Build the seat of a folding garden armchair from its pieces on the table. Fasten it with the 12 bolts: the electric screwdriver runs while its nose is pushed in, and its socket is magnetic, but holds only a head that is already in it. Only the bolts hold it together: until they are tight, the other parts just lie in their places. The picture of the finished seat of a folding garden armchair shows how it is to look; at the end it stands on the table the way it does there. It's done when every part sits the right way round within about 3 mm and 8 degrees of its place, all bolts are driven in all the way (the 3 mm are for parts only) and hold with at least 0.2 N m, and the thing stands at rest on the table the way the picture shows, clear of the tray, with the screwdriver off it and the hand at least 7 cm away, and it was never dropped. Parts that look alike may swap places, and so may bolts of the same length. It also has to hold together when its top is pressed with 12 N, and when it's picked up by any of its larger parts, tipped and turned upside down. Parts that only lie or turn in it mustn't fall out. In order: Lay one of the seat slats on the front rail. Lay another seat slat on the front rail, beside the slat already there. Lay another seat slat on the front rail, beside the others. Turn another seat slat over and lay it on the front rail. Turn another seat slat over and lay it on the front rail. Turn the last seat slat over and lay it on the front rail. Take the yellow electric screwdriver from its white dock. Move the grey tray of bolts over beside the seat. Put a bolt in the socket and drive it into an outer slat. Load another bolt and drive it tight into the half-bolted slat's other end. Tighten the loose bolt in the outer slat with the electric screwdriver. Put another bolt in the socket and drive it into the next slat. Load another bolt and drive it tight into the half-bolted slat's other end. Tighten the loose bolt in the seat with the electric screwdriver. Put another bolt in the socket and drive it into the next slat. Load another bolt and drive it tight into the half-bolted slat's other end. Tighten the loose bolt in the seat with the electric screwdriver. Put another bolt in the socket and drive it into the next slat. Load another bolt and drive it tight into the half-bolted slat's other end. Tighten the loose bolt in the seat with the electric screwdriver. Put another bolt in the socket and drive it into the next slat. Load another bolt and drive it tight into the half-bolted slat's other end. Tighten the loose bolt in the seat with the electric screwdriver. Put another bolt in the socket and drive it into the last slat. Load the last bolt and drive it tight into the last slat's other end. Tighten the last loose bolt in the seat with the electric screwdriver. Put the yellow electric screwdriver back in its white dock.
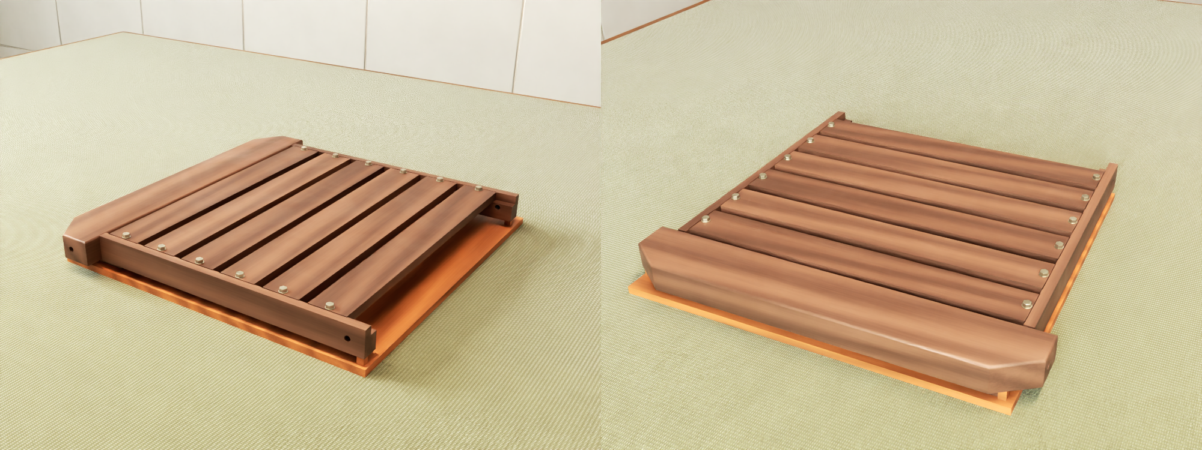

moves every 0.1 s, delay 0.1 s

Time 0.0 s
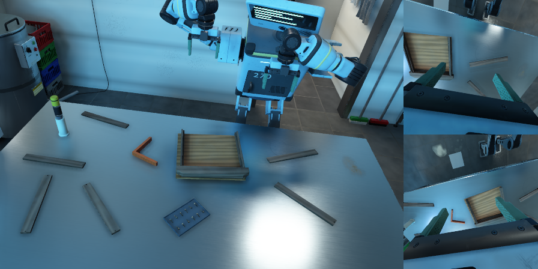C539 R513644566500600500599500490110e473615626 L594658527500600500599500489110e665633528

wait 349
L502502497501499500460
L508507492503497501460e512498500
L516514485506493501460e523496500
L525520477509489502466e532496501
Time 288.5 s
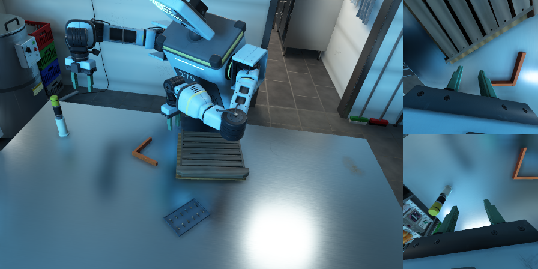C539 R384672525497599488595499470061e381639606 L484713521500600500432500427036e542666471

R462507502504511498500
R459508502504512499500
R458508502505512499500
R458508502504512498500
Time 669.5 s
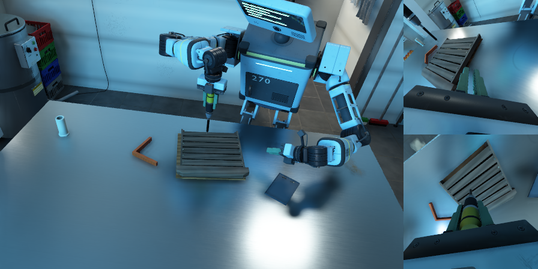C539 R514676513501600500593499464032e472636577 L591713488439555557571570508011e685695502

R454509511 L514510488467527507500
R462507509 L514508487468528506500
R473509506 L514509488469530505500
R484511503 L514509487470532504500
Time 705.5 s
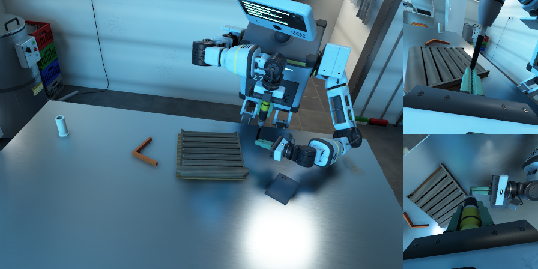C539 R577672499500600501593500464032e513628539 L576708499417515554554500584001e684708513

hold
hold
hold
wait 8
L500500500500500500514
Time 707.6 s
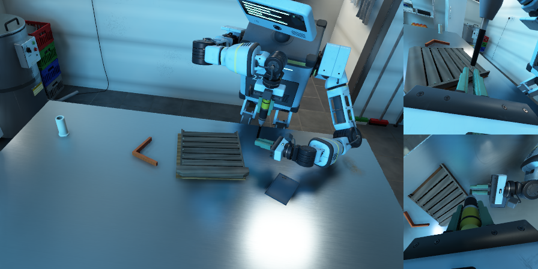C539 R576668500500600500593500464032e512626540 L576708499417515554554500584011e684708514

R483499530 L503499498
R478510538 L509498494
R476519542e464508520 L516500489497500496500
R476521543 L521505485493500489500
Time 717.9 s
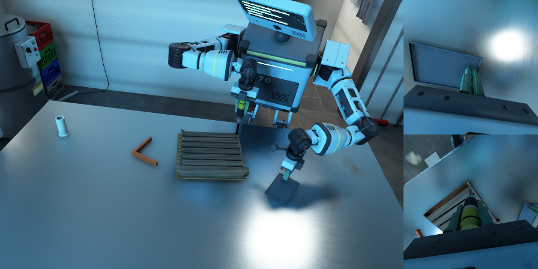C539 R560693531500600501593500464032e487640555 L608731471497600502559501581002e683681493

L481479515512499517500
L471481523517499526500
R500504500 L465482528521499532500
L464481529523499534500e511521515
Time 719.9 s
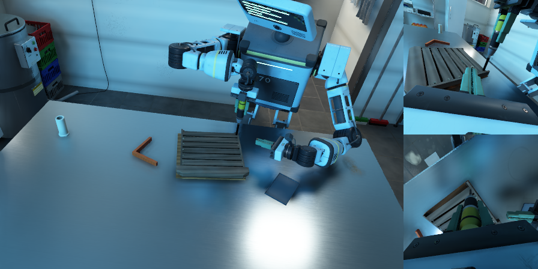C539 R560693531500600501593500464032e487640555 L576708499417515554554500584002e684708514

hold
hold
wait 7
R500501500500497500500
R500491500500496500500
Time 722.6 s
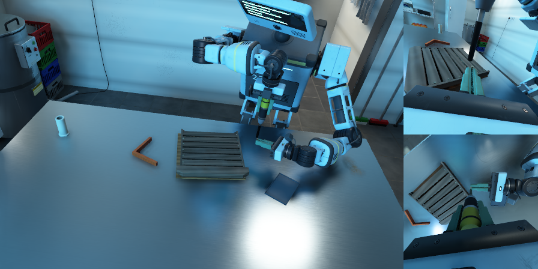C539 R576668496500600501593500464032e513626540 L576708499417515554554500584002e685708514

hold
hold
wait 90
R501499501
R502501502
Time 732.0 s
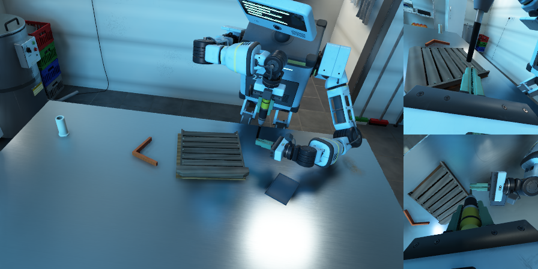C539 R575668496500600501593500464032e513626540 L576708499417515554554500584002e685708514

R502503504
R502504505
R502504505
R502504503
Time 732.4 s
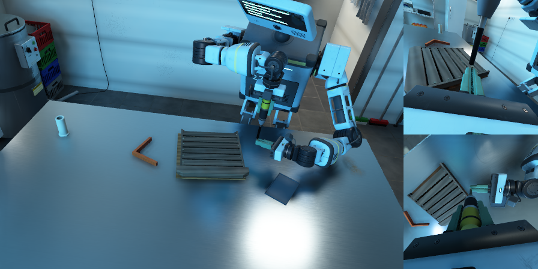C539 R576670498500600501593500464032e513627540 L576708499417515554554500584002e685708514

R501504501
R500502499
R500500498
R501500499
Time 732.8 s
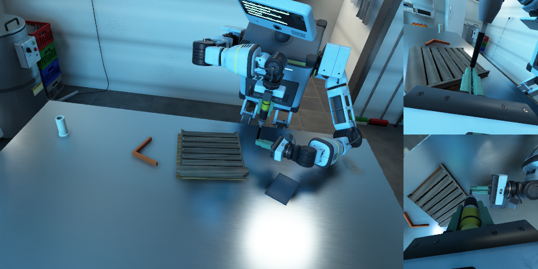C539 R577671498500600501593500464032e513628539 L576708499417515554554500584002e685708514

R502500501499500500500
R502500502
R501500502
R499500502
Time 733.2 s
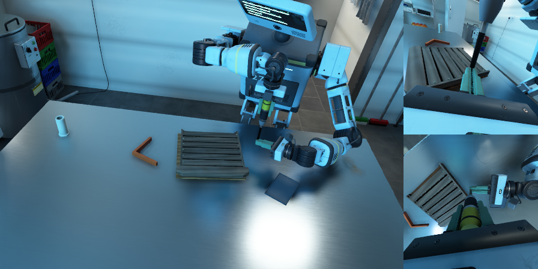C539 R577671499500600500593500464032e513628539 L576708499417515554554500584002e685708514

R498501502
R497501501
hold
R499500499
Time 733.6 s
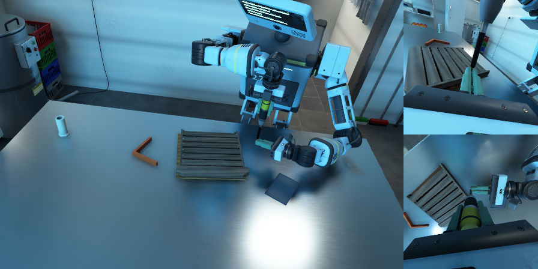C539 R576671499501600500593499464032e512628540 L576708499417515554554500584002e685708514

R500500498
R501501499
R501502500
R501504500 L500499501500500501500
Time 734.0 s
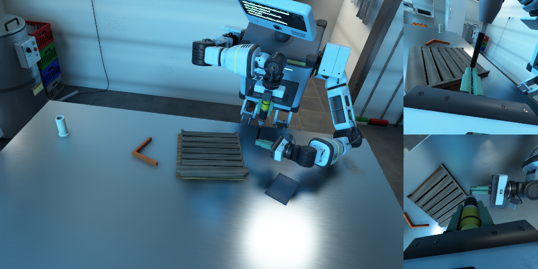C539 R577671499500600501593500464032e513628539 L576708499417516554554500584002e685708514

R501506499
R500506499
L500497500
L500497500500500501497
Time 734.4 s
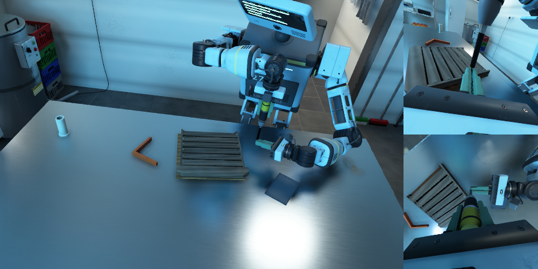C539 R577672499500600501593500464032e513629539 L576708499417516553554500584002e685708514

hold
R500501500
R500498500 L500499500501500500504
R500498500
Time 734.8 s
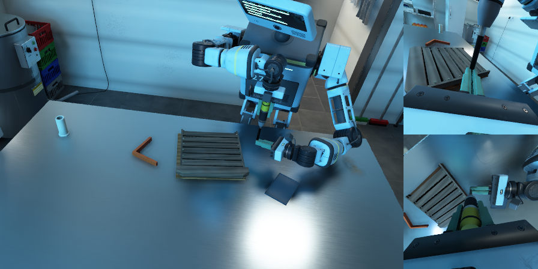C539 R577672499500600500593500464032e513629539 L576708499417515553554500584002e685708514

hold
L500500501
hold
hold
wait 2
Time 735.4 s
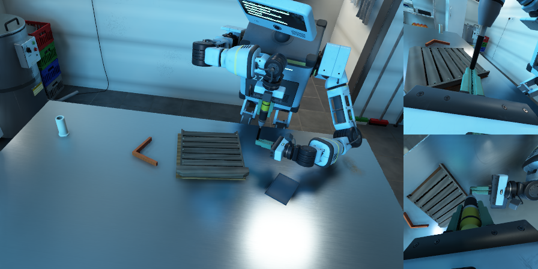C539 R577672499500600501593500464032e513628539 L576708499417515553554500584001e685708514

hold
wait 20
L500500500499500500514
L500500500499500500510
hold
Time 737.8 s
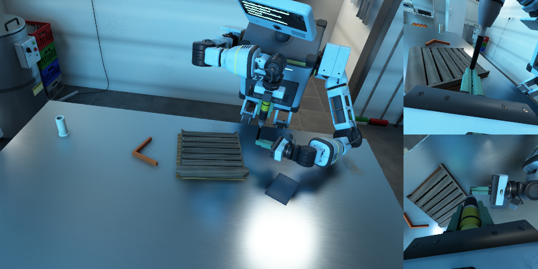C539 R577672499500600500593500464032e513629539 L576708499417515553554501584011e685708514

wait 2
R500498500
R500495500
R500489500
R495485502
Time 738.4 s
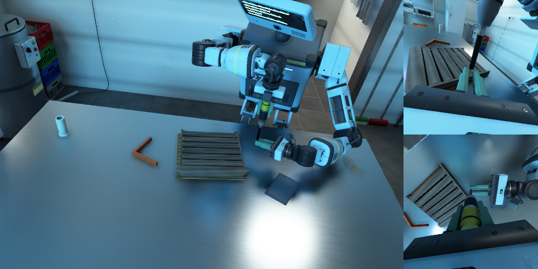C539 R577671498500600500593500464032e513628539 L576708499417515553554501584011e685708514

R482487506e485492509
R468494511 L502499499
R457501515 L508498495
R451507517 L514497490498502500500
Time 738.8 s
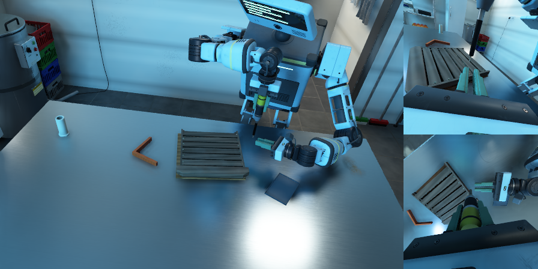C539 R567667502500600500593500464032e502627545 L577708499417515553554501584011e686707514

R449507517e458508530 L519493486492507500500
R448508518 L520489483486512499500e498482479
R448507519 L519485482480517498500
R449505518 L518480480475521499500
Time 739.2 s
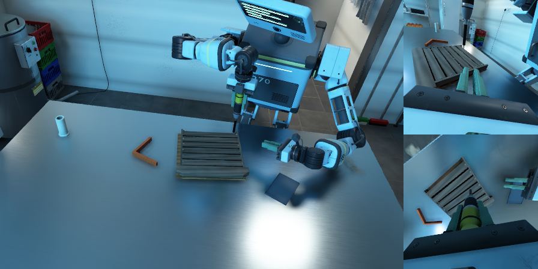C539 R546671510500600500593500464032e485629560 L585704492424524560564512576011e685699506

R448511519 L519487482474522498500
R448508518 L520483480473522498500
R448507519 L520484480474521498500
R449507519 L519483479474521498500e490465479
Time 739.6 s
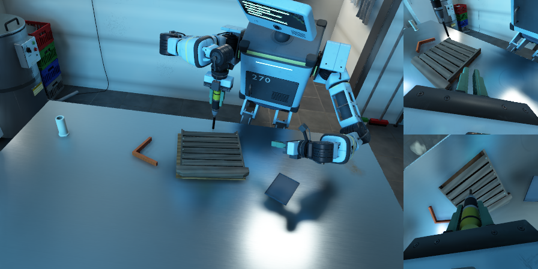C539 R521675519501600500593499464032e472636577 L594696483448554566585536538011e679686495

R449507518 L520483479474522498500e497457480
R452507516 L521483478474522498500e504450482
R460508514 L521483477474521498500e507449486
R470510511 L521483476474521498500e508453491
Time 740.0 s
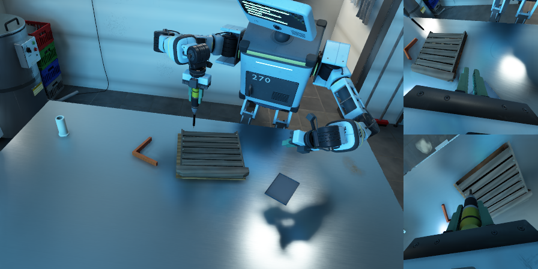C539 R502678526501600500593499464032e466640593 L601690475467576556591541499011e679667488

R482511506 L521482476474521498500e509458495
R491511503 L521482476473521498500e510465498
R497506501 L521481475474521499500e512467501
L521480475474521499500
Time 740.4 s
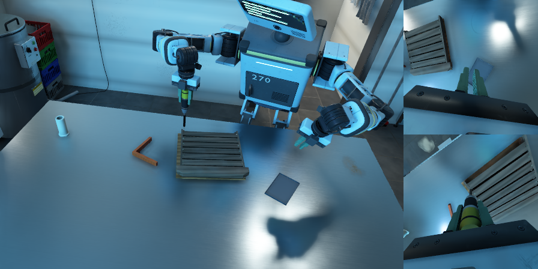C539 R495683528500600500593500464032e464641598 L611681463483595526583528452011e683651487

L520479475474521498500
L518482477476520498500e515485504
L514485482481516499500
L511489488487510499500
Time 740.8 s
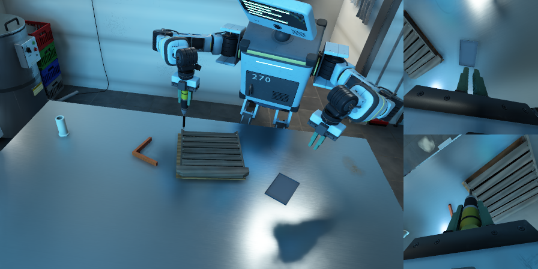C539 R495684528500600500593500464032e464643597 L618674454488599499568507427011e690644488

L505493494493505499500
hold
hold
hold
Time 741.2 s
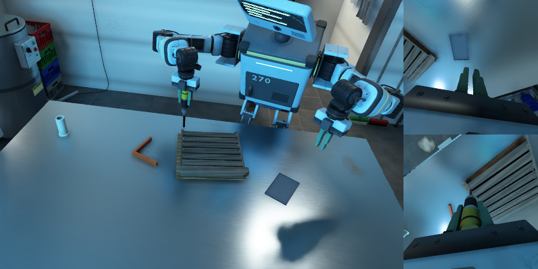C539 R495683528500600500593500464032e464642597 L620672452489599491562500422011e691643489

hold
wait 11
R500504502
R500511505
R501515505e499502507
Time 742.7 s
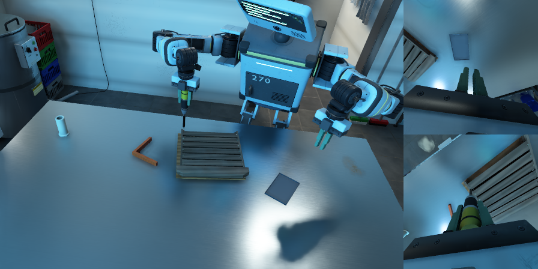C539 R495685529500600500593500464032e464643598 L620672452489599491562500422011e691643489

R501514503 Le500499500
R500510501e499501503
R500510502
hold
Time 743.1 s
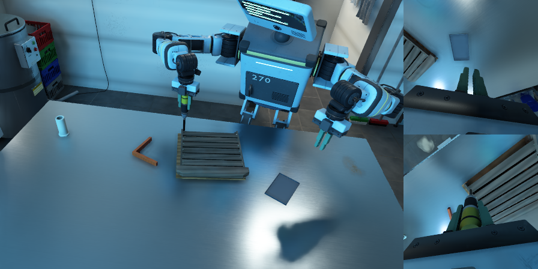C539 R495690530500600500593500464032e464644600 L620672452489599491562500422011e691643489

R500503501
hold
hold
hold
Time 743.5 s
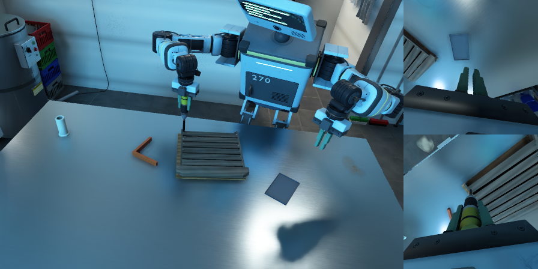C539 R495691530500600500593500464032e464644600 L620672452489599491562500422011e691643489

hold
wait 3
R500500501
R500502502
R500503501
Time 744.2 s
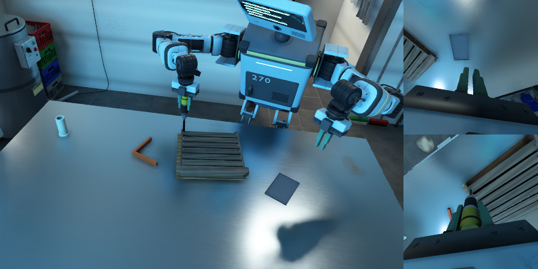C539 R495692530500600500593500464032e464644600 L620672452489599491562500422011e691643489

R500503500
R501501499
R501501498
R500501496
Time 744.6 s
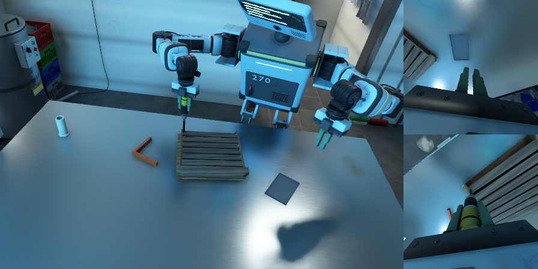C539 R496692530500600501593500464032e464645600 L620672452489599491562500422011e691643489

R500501496
R500501499
R500501502
hold
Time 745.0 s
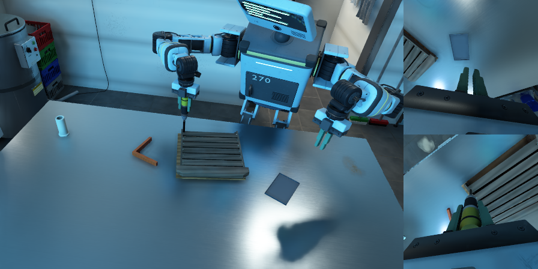C539 R496692530500600500593500464032e464645599 L620672452489599491562500422011e691643489

hold
hold
hold
hold
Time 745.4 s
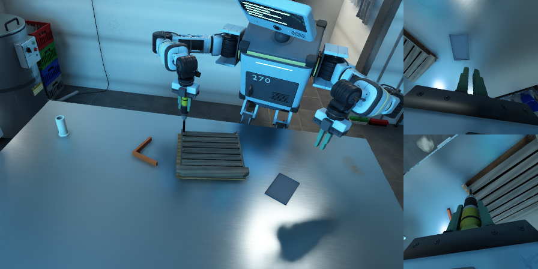C539 R496692530500600500593500464032e464645600 L620672452489599491562500422011e691643489

hold
hold
hold
hold
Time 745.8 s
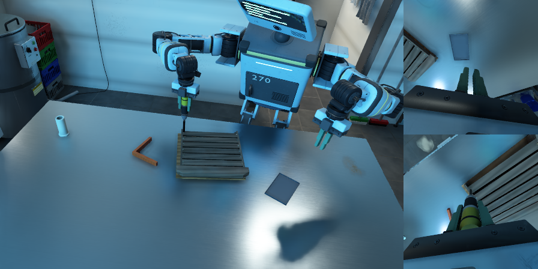C539 R496692530500600500593500464032e464645600 L620672452489599491562500422011e691643489

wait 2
R500500499
R500498499
R500499498
R500500499
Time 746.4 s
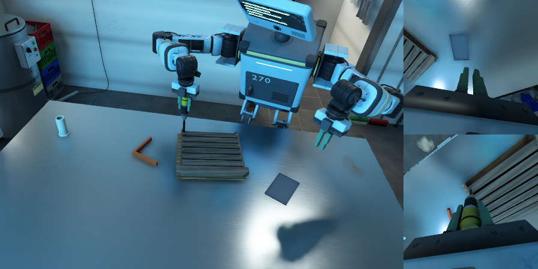C539 R496692529500600500593500464032e464645599 L620672452489599491562500422011e691643489

R500501500
hold
hold
hold
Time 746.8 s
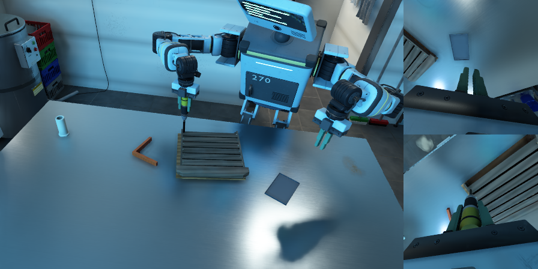C539 R496692529500600500593500464032e464645599 L620672452489599491562500422011e691643489

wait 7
R500501501
R500501502
R500501504
R500501504
hold
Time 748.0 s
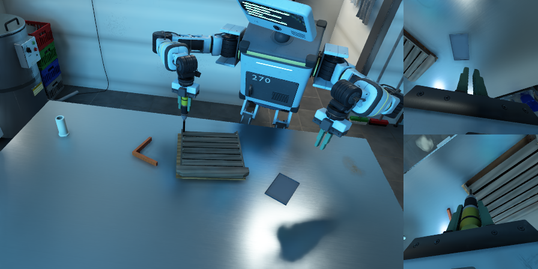C539 R496692531500600499593500464032e464645601 L620672452489599491562500422011e691643489

R500501499
R500501498
R500501498
hold
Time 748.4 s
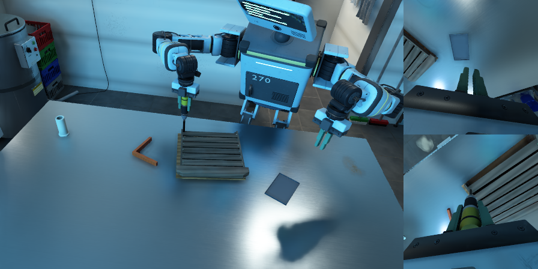C539 R496692530500600500593500464032e464645600 L620672452489599491562500422011e691643489

hold
hold
hold
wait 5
R499500500
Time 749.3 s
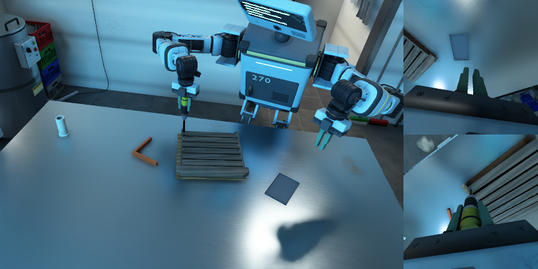C539 R496692530500600500593500464032e464645600 L620672452489599491562500422011e691643489

R499499501
hold
R500500501
R500501500
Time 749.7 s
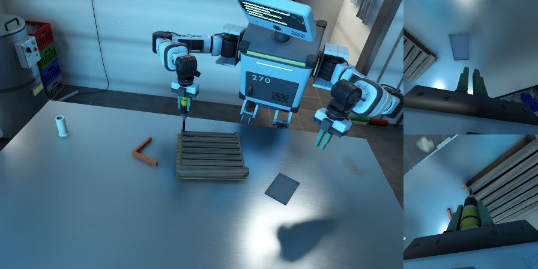C539 R495692530500600500593500464032e464645600 L620672452489599491562500422011e691643489

hold
hold
hold
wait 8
R500501498
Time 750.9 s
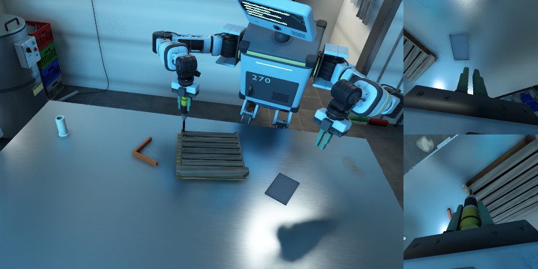C539 R495692530500600500593500464032e464645600 L620672452489599491562500422011e691643489

R500501496
R500501496
hold
R499501501
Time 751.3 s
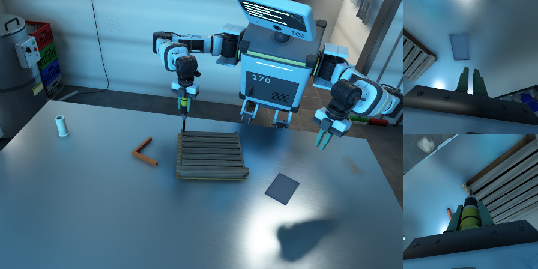C539 R495692529500600501593500464032e464645599 L620672452489599491562500422011e691643489

R499501502
hold
hold
hold
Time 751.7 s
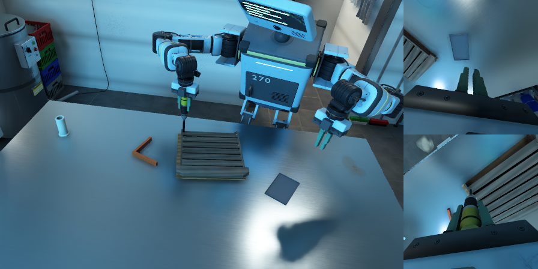C539 R495692530501600500593500464032e464645600 L620672452489599491562500422011e691643489

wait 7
R500500499
R501498498
R501499498
R501500499
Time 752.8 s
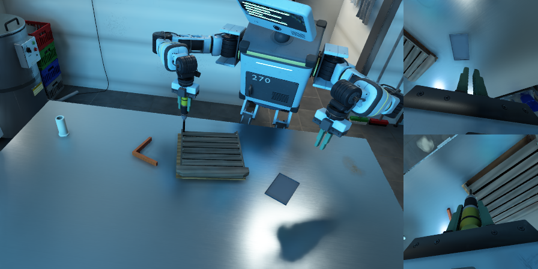C539 R495692529500600500593500464032e464645599 L620672452489599491562500422011e691643489

hold
hold
R500500500
hold
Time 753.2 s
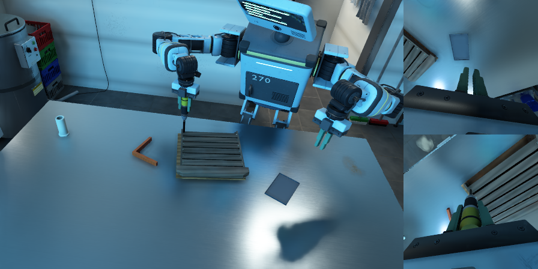C539 R496692529500600500593500464032e464645599 L620672452489599491562500422011e691643489

hold
hold
hold
hold
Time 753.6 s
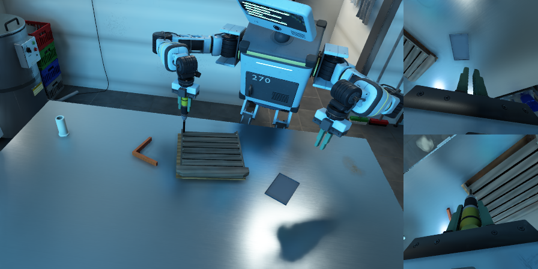C539 R496692529500600500593500464032e464645599 L620672452489599491562500422011e691643489

hold
hold
hold
R500500501
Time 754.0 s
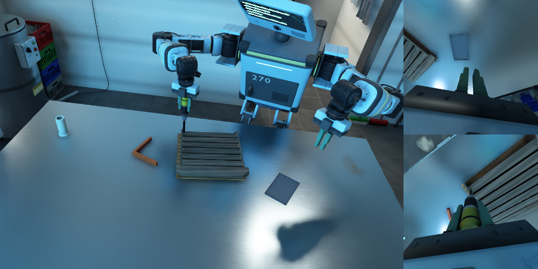C539 R496692529500600500593500464032e464645599 L620672452489599491562500422011e691643489

R500500503
R500500504
R500501504
R500501502
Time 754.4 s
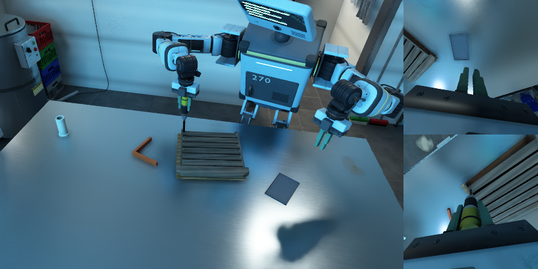C539 R496692531500600499593500464032e464645601 L620672452489599491562500422011e691643489

R500501499
R500501497
hold
hold
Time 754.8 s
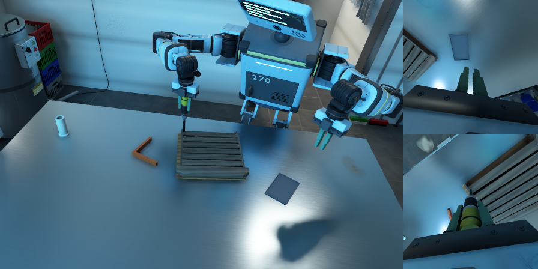C539 R496692530500600500593500464032e464645600 L620672452489599491562500422011e691643489

hold
hold
hold
hold
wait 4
